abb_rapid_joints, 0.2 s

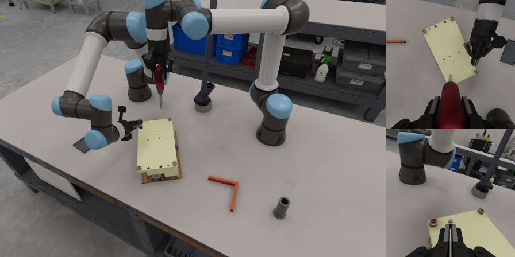R joints 15 31 84 53 81 -11, 408 -145 158, -89 -8 -45, -20 95 24, 2. L joints 48 2 83 89 94 58, 322 -46 393, 10 -1 -99, 18 -98 3, 33. Camera 1020 484 911, -63 -35 -69, -46 89 -2
T_ROB_R: MoveAbsJ [15.5,31.5,84.3,52.8,80.7,-10.6], vmax, fine, tool0;
T_ROB_R: g_MoveTo 1.8;
T_ROB_L: MoveAbsJ [48.0,1.9,82.7,88.9,94.0,58.4], vmax, fine, tool0;
T_ROB_L: g_MoveTo 33.0;

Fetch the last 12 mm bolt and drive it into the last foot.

T_ROB_R: MoveAbsJ [16.3,33.8,82.3,46.9,74.8,-5.2], vmax, fine, tool0;
T_ROB_R: g_MoveTo 0.0;
T_ROB_L: MoveAbsJ [48.0,1.9,82.6,88.8,93.9,58.4], vmax, fine, tool0;
T_ROB_L: g_MoveTo 23.8;
